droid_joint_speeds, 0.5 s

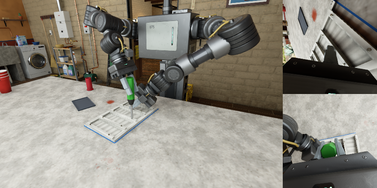R joints 102 -1 -107 73 -49 21 86, 580 102 157, 3 45 -89, 100 -5 0, 31. L joints 89 30 -124 110 -11 -13 -4, 509 38 31, 23 -67 -70, -23 66 -71, 0. Torso joints 654. Base. Camera 1031 457 388, -75 -52 -40, -56 83 -3

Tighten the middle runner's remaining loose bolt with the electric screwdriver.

[0.00, -0.01, 0.00, -0.01, 0.00, 0.01, -0.01, 1.00, 0.00, 0.00, 0.00, 0.00, 0.00, 0.00, 0.00, 1.00, 0.000, 0.000, 0.000, 0.000]
